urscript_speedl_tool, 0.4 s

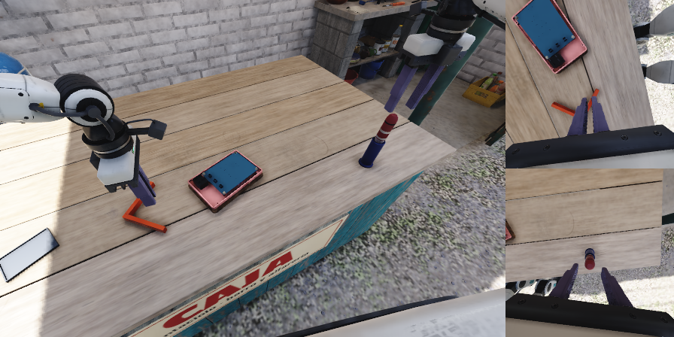R 399 322 502, 0 100 0, 98 0 22, 56. L -247 430 278, 0 100 0, 30 0 -95, 11. Base. Camera 558, 0 76 65, 100 0 0

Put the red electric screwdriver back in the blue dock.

halt
